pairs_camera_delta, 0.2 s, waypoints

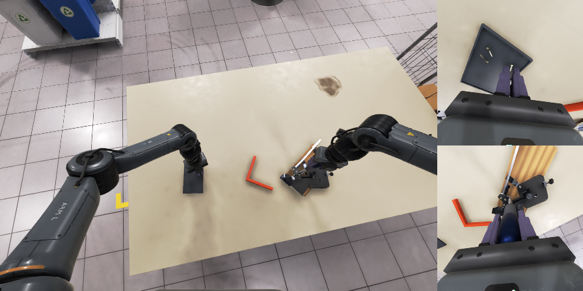R 390 76 722, 1 36 93, 97 24 -10, 35. L -93 128 883, 9 53 84, 90 -40 16, 9. Base. Head 0 69. Camera 888, 0 -36 -93

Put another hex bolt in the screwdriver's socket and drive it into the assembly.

R: position x=+0 y=+1 z=+3 rotation rx=+0.5 ry=+0.0 rz=+0.0 grip=-35 | L: position x=-1 y=+0 z=+2 grip=-3 | base forward=+0 left=+0 turn_left=+0.0 | head pan=+0.1 tilt=+0.0
